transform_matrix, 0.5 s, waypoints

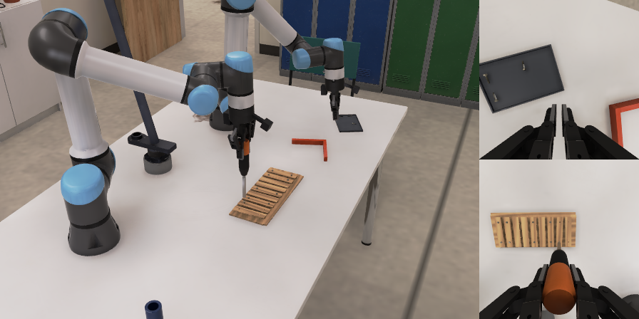R 390 -80 217, 3 0 -100, -2 -100 0, 32. L 485 554 73, 14 -9 -99, 19 -97 11, 8. Camera 1014 -1300 1013, -40 76 -52, 89 45 -2
right matrix: 0.999 -0.020 0.030 0.390 -0.020 -1.000 0.001 -0.080 0.030 -0.001 -1.000 0.217; gripper: 0.032
left matrix: 0.971 0.191 0.144 0.485 0.205 -0.975 -0.087 0.554 0.123 0.114 -0.986 0.073; gripper: 0.008

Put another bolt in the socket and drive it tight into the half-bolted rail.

right matrix: 0.999 -0.020 0.030 0.389 -0.020 -1.000 0.000 -0.080 0.030 -0.001 -1.000 0.218; gripper: 0.015
left matrix: 0.901 0.433 0.010 0.499 0.433 -0.901 -0.007 0.672 0.006 0.010 -1.000 0.060; gripper: 0.009
